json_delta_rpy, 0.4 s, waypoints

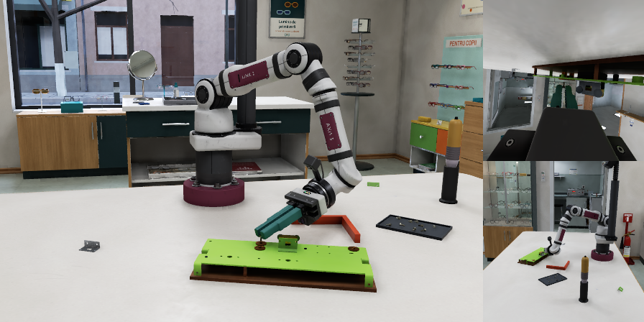R 432 23 54, 39 -87 -32, 91 41 0, 6. Camera 1318 -231 385, -95 22 -20, 23 97 1

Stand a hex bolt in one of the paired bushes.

{"arm": {"position": {"x": -1.4, "y": 0.3, "z": -3.5}, "grip": 0.00}}
